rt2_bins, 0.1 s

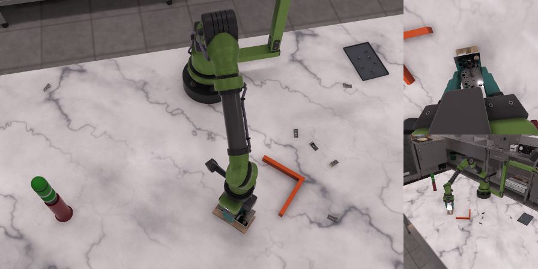R 459 -27 58, 0 0 -100, 70 -72 0, 50. Camera 816 -187 1096, -49 10 -86, 20 98 0

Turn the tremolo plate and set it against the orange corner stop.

0 128 128 132 128 128 128 147
